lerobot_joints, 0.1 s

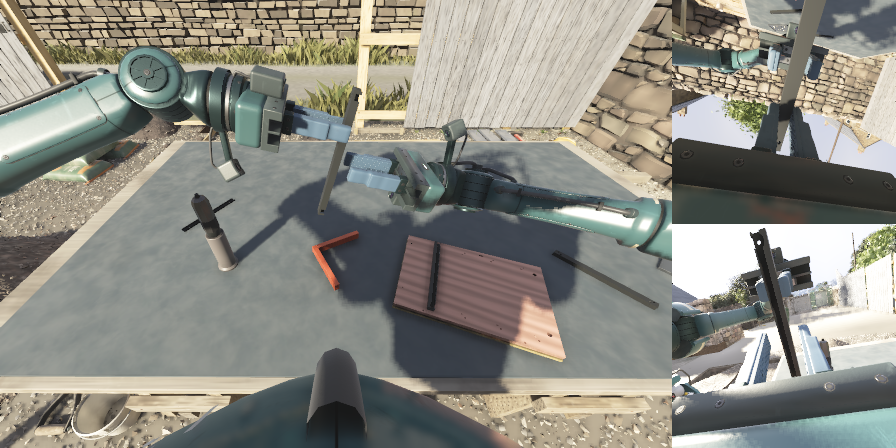R joints 81 49 -95 100 22 49 -118, 443 -27 308, -9 96 27, 100 10 0, 34. L joints 89 47 -74 110 132 -37 142, 441 -4 366, 8 -96 -26, 100 8 0, 13. Torso joints 327. Base. Head 0 43. Camera 112 0 501, 73 0 -68, 0 -100 0
{"right_j1.pos": 81.1, "right_j2.pos": 48.5, "right_j3.pos": -94.5, "right_j4.pos": 100.4, "right_j5.pos": 22.2, "right_j6.pos": 49.5, "right_j7.pos": -118.0, "right_grip.pos": 31, "left_j1.pos": 88.5, "left_j2.pos": 47.5, "left_j3.pos": -73.6, "left_j4.pos": 109.7, "left_j5.pos": 132.4, "left_j6.pos": -37.1, "left_j7.pos": 142.2, "left_grip.pos": 12, "t1.pos": 327.3, "forward.pos": 0.0, "left.pos": 0.0, "turn_left.pos": 0.0, "pan.pos": 0.1, "tilt.pos": 42.9}

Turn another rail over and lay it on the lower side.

{"right_j1.pos": 80.8, "right_j2.pos": 46.8, "right_j3.pos": -93.6, "right_j4.pos": 100.7, "right_j5.pos": 22.5, "right_j6.pos": 47.2, "right_j7.pos": -118.3, "right_grip.pos": 31, "left_j1.pos": 88.5, "left_j2.pos": 47.5, "left_j3.pos": -73.6, "left_j4.pos": 109.7, "left_j5.pos": 132.4, "left_j6.pos": -37.1, "left_j7.pos": 142.2, "left_grip.pos": 0, "t1.pos": 327.3, "forward.pos": 0.0, "left.pos": 0.0, "turn_left.pos": 0.0, "pan.pos": 0.0, "tilt.pos": 42.9}
